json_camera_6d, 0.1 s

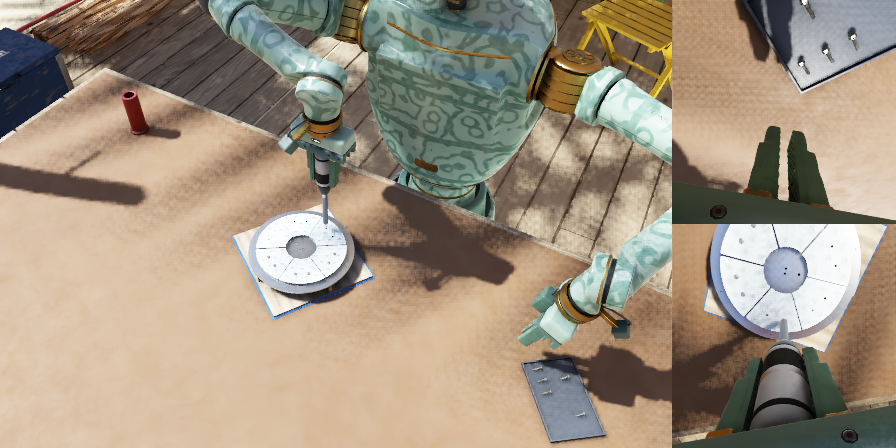R -23 -92 1134, 1 67 74, -87 -37 34, 33. L 340 197 1040, -33 54 78, -57 55 -61, 9. Base. Camera 976, 0 -66 -75
{"right": {"position": [-0.023, -0.092, 1.134], "rotation": [-0.501, 0.647, -0.575, -0.865, -0.369, 0.339], "gripper": 0.033}, "left": {"position": [0.340, 0.197, 1.040], "rotation": [0.754, 0.645, -0.127, -0.570, 0.546, -0.614], "gripper": 0.009}, "base": [0.000, 0.000, 0.000]}

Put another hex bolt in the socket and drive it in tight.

{"right": {"position": [-0.022, -0.093, 1.133], "rotation": [-0.501, 0.647, -0.575, -0.865, -0.370, 0.338], "gripper": 0.023}, "left": {"position": [0.351, 0.205, 1.036], "rotation": [0.853, 0.516, -0.083, -0.449, 0.642, -0.621], "gripper": 0.009}, "base": [0.000, 0.000, 0.000]}
